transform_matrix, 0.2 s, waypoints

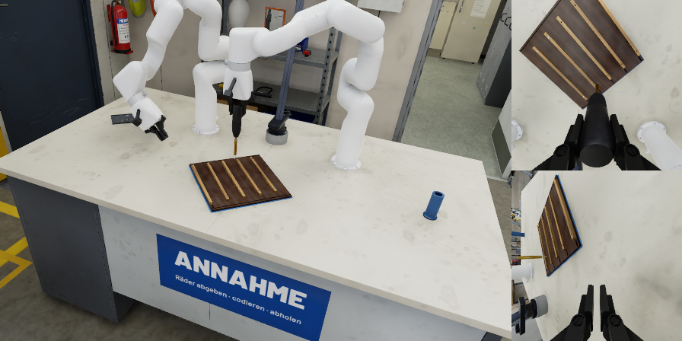R 337 -388 84, 9 69 -71, 20 -72 -67, 8. L 298 -80 247, 1 1 -100, 1 -100 -1, 35. Camera 1533 415 805, -81 -26 -52, -35 93 7
right matrix: 0.976 0.196 0.091 0.337 0.079 -0.716 0.694 -0.388 0.201 -0.670 -0.714 0.084; gripper: 0.008
left matrix: 1.000 0.014 0.010 0.298 0.014 -1.000 0.015 -0.080 0.010 -0.014 -1.000 0.247; gripper: 0.035

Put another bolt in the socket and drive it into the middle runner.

right matrix: 0.988 -0.104 0.112 0.320 -0.152 -0.744 0.650 -0.424 0.016 -0.660 -0.751 0.083; gripper: 0.009
left matrix: 1.000 -0.001 0.012 0.286 -0.001 -1.000 0.014 -0.070 0.012 -0.014 -1.000 0.246; gripper: 0.000
